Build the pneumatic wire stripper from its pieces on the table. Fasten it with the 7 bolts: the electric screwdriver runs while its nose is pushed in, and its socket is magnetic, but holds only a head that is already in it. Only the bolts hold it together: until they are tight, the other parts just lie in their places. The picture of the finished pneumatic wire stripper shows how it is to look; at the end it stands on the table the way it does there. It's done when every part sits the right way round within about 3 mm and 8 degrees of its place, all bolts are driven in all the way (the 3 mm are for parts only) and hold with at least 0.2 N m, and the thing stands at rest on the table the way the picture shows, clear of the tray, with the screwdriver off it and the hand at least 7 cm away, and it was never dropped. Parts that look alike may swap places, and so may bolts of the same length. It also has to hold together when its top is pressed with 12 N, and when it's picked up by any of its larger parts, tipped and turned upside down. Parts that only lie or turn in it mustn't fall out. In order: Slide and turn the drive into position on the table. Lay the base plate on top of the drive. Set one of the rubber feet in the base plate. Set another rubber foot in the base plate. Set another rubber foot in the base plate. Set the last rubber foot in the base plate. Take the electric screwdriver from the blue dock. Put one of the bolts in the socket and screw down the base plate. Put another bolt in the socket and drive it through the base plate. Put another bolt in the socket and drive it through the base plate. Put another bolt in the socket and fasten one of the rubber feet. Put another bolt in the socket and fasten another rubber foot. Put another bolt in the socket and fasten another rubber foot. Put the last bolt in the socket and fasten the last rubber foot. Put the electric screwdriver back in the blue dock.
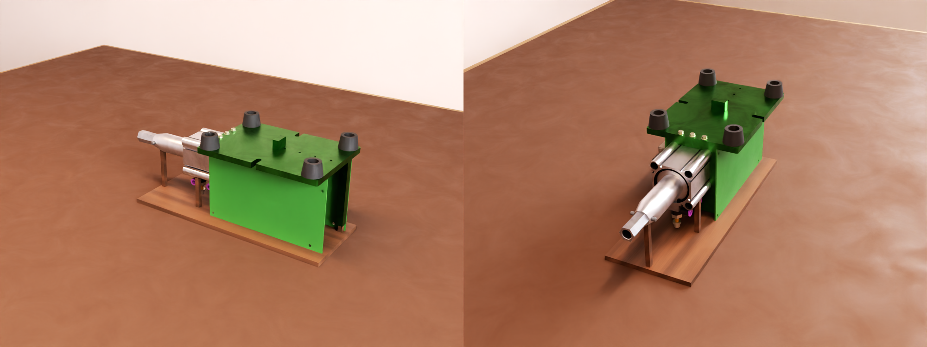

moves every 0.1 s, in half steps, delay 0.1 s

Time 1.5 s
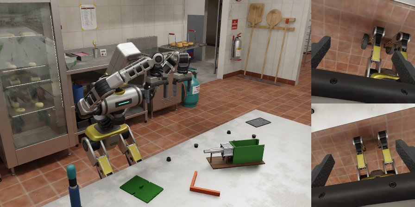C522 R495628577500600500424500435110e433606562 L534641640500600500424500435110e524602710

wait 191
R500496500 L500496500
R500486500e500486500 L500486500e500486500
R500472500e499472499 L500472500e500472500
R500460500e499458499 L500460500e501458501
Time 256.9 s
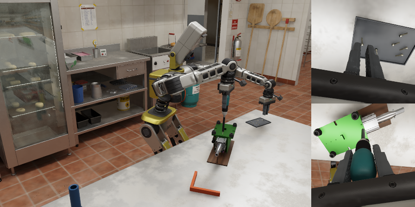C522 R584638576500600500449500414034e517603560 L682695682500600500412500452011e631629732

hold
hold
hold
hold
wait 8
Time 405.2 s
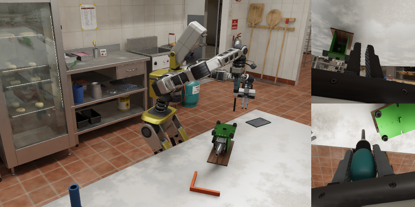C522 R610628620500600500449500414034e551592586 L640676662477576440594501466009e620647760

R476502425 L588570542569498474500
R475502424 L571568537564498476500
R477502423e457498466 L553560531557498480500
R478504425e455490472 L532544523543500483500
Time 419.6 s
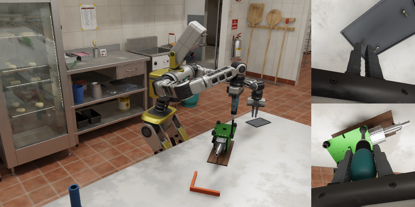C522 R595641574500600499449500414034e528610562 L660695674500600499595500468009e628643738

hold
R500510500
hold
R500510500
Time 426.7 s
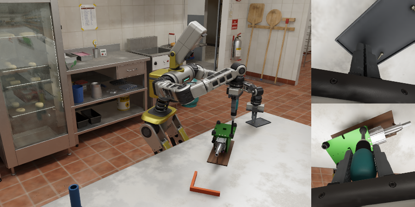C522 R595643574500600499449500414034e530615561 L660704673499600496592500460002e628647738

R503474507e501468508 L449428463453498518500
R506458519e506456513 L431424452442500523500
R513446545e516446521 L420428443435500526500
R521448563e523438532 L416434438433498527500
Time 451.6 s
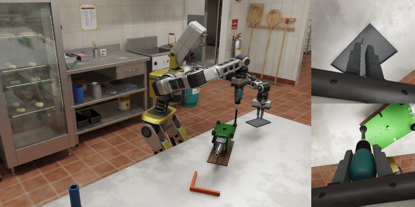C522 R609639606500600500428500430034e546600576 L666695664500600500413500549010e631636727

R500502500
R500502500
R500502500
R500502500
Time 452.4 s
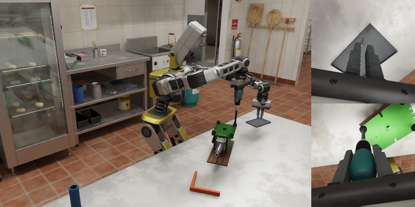C522 R609641606500600500428500430034e546601575 L666695664500600500413500549010e631636727

hold
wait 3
Re516550493
hold
hold
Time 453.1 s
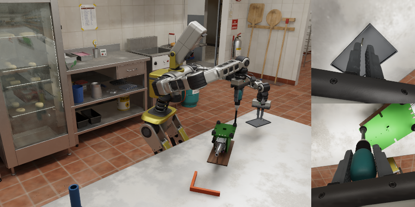C522 R609641606500600500429500430034e547605574 L666695664500600500413500549010e631636727

hold
hold
hold
hold
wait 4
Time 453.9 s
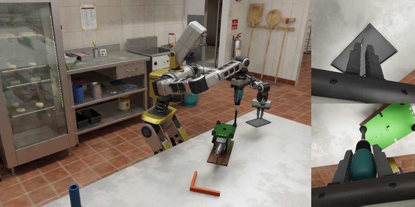C522 R609641606500600500428500430034e548607574 L666695664500600500413500549010e631636727

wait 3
R500504500
R500508500
hold
R499508498
R500508500
R500510500
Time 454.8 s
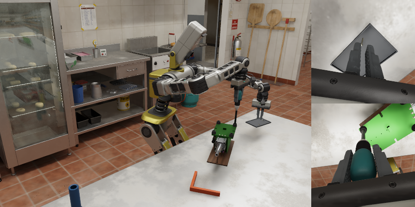C522 R609641606500600500428500430034e548607574 L666695664500600500413500549010e631636727

hold
hold
R501510497
hold
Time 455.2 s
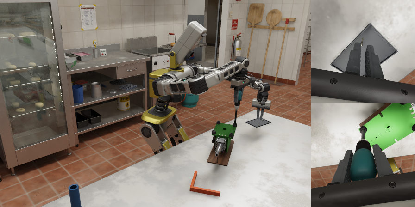C522 R609642606500600500428500430034e548608574 L666695664500600500413500549010e631636727

R502510499
R500510500
hold
hold
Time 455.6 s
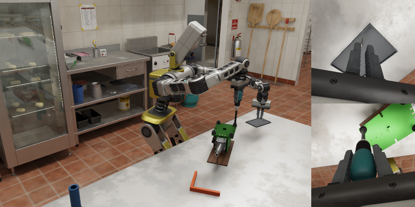C522 R609642606500600500428500430034e548608574 L666695664500600500413500549010e631636727

R502510499
R502512499
hold
hold
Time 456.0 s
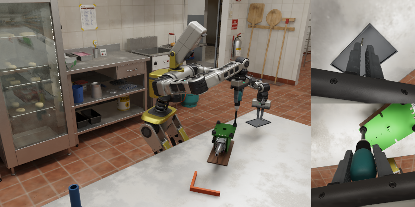C522 R609642606500600500428500430034e548608574 L666695664500600500413500549010e631636727

hold
hold
hold
hold
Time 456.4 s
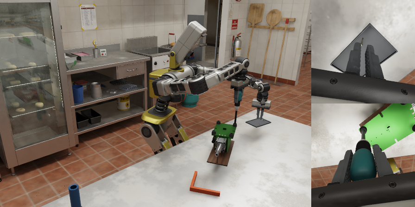C522 R609642606500600500428500430034e548608574 L666695664500600500413500549010e631636727

hold
Re507532497
R499510498
hold
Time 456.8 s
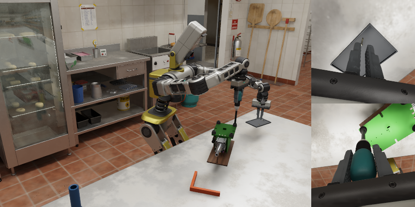C522 R609642606500600500428500430034e548610574 L666695664500600500413500549010e631636727

hold
R502510499 L501504502
L502510505500502500500
L507518510
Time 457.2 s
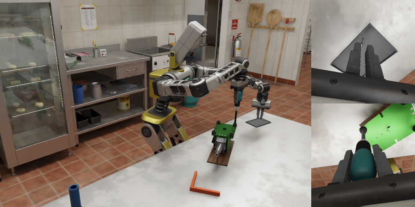C522 R609642606500600500428500430034e549612574 L666695664500600500413500549010e631636727

R500512500 L509528516500504500500
L510536518500504500500
L509538516500504500500
L509532511
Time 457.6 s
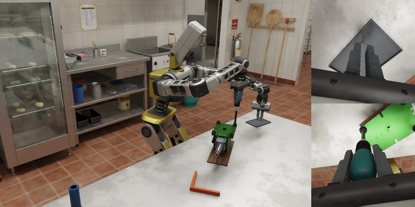C522 R609643606500600500428500430034e549612574 L668700667500600500414500552010e631639729

L505526507
L501520502
L500514500
L500508500
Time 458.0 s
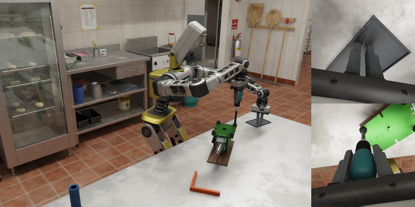C522 R609643606500600500428500430034e549612574 L669706669500600500415500552010e630641729

hold
L500502500500500500497
R502512499
L502502499500500500497
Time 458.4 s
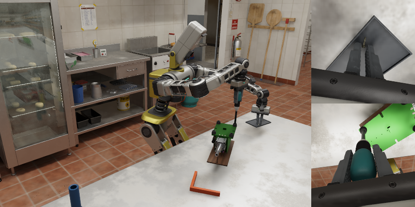C522 R609643606500600500428500430034e549612574 L669707669501600500415501552006e630641729

hold
hold
L497502503500500500505
L495500509
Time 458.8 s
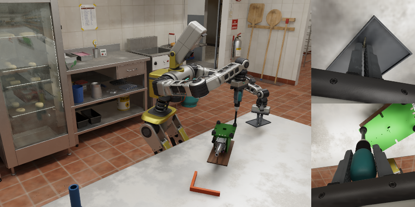C522 R609643606500600500428500430034e549612574 L669707669501600500415501552006e630641729

L494502511
L494502511
hold
R501510497500502500500 L499502503501500502514
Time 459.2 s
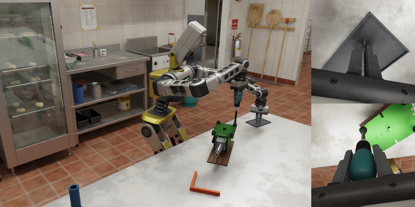C522 R609643606500600500429500430034e549612574 L667707671501600500415501552006e630641732

R501512497 L500502500501500502506
L500502500500500500496
R502512499
L499502498500500500496
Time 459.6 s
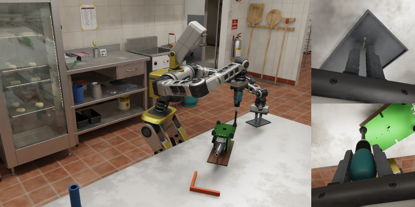C522 R609643606500600500428500430034e549612573 L667707672500600500415500552016e630641733

L497502493
L491502484
L488502477
L488502477
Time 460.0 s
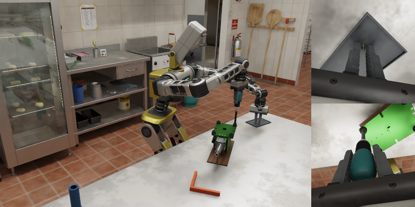C522 R609643606500600500428500430034e549612574 L666707670501600500415501552012e630641732

L494502485
L497502493
hold
hold
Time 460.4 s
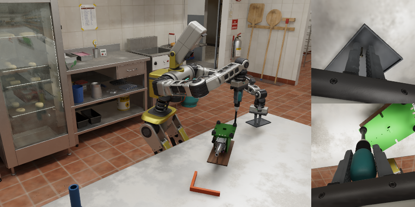C522 R609643606500600500428500430034e549612574 L664707667500600500415500552012e630642730

L502502499500500500497
hold
L502502499500500500497
hold
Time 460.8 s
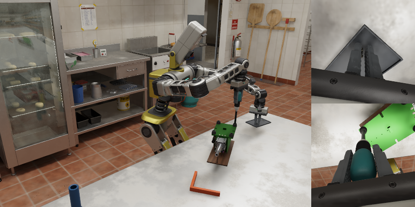C522 R609643606500600500428500430034e549612574 L664707667501600500415501553002e630642730

L500502500500500500497
hold
hold
L502502499501500502505
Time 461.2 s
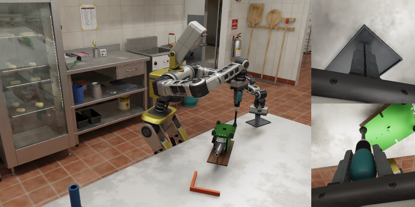C522 R609643606500600500428500430034e549612574 L664707667501600500415501553001e630642730

hold
L502502499500500500505
L500502500500500500505
hold
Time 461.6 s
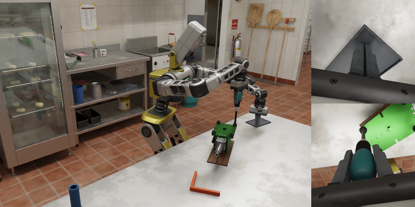C522 R609643606500600500428500430034e549612574 L665707667500600500415500553002e630642730

hold
hold
hold
hold
hold
hold
hold
hold
hold
hold
hold
hold
hold
L502502499
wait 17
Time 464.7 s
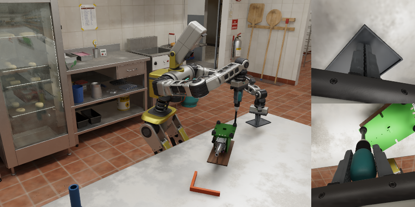C522 R609643606500600500428500430034e549612574 L665707667500600500415500552002e630642730

hold
hold
hold
hold
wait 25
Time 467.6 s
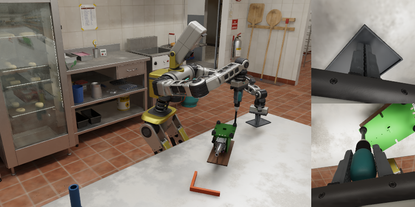C522 R609643606500600500428500430034e549612574 L665707667500600500415500552002e630642730

L500500500
R502508499 L500494500500502500500
R502504499e496490500 L498482496496510500500
R502496499 L494470492488524503500e502482519
R503486501e495474504 L484460489480538504500
R502472505500496500500e496462511 L476456484471554504500
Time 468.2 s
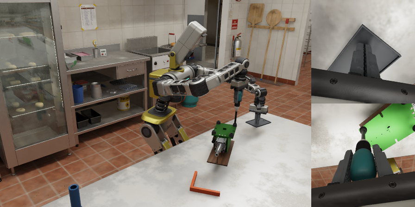C522 R609642606500600500428500430034e548610574 L664704667499600496420502560002e630640732

R506452519499492498500e501448522 L463458481466566502500
R512444543499488498500e510440537 L455460478462570497500
R517446564500484500500e519436553 L455460476457570492500
R519452583500480500500 L452462475456570489500
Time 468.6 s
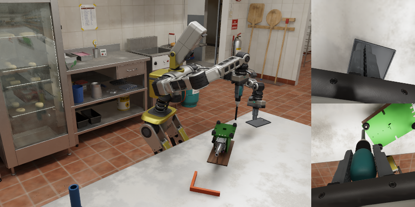C522 R610634610500600500432500427034e549600579 L657694663492596474454519587002e629638741

R520458590500480500500e532460567 L451462473454568485500
R517468584500480500500e523462567 L450462472454566481500
R514478568499482498500 L450462472452564475500
R509488544500488500500 L450464470450560472500
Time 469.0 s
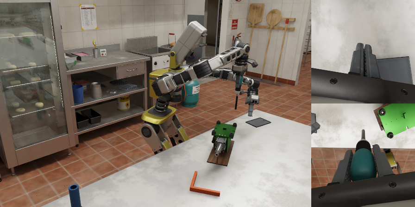C522 R614626628500600500443499418034e555590593 L646686657483585450503551586002e626641750

R504492524502494499500 L450464470449556468500
L450466472447554464500
L450468472446550461500
L450468472445546459500
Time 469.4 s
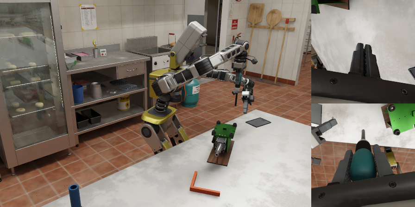C522 R616624635500600500448500414034e557589597 L635678651475567430549571551002e622645756

L449468472445542454500
L450470470444538452500
L451472467442532451500
L454476465440528448500
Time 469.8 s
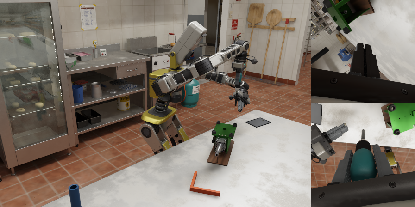C522 R616624635500600500448500414034e557589597 L625671645470544416580560503002e618652759

L460480468442522447500
L467486471446518452500
L476490476454512459500
L486496484467506469500
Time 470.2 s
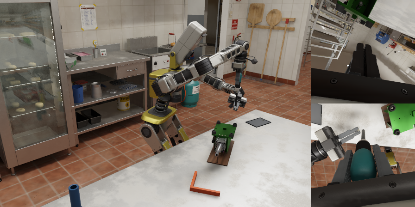C522 R616624635500600500448500414034e557589597 L616667638466519408593521470002e613664757

L492498491480504480500
hold
hold
L500502500500500500500
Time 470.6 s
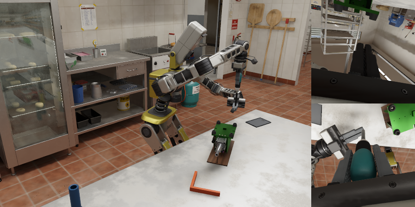C522 R616624635500600500448500414034e557589597 L614666635465508407594500465002e610671754

hold
L500500500
hold
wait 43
R499502503
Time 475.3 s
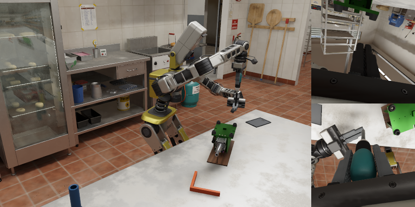C522 R616624635500600500448500414034e557589597 L614666635465508407594500465002e610671754

R497506503
R495508502
R495508502
R497510503
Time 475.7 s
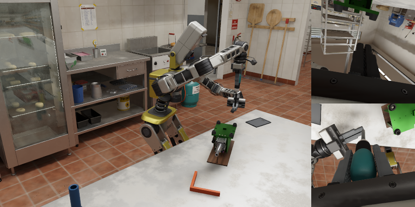C522 R615626635500600500448500414034e557590597 L614666635465508407594500465002e610671754

R499512503
R500516500
R499516498
R499514498
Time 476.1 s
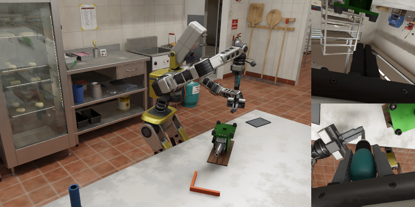C522 R615628635500600500448500414034e557591596 L614667635465509407594501465002e610671754

R500510500 L500492500
hold
R501510502 L500492500497500499505
R501508502
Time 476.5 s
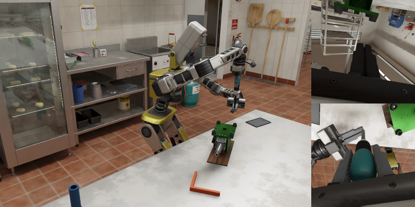C522 R615629635500600500448500414034e557591595 L614667635465509407594500465002e610671754

R501504502
R500500500
R500498500 L500496500498500501505
hold
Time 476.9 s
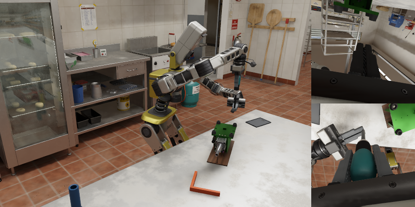C522 R615628636500600500449500414034e557591596 L614666635465509407594500465003e610671754

R500502500 L500498500
hold
hold
Re519538494
hold
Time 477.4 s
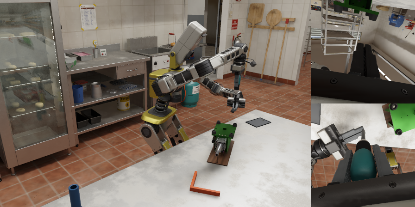C522 R615628636501600500448500414034e557591596 L614666635465509407594500465002e610671754

hold
hold
hold
hold
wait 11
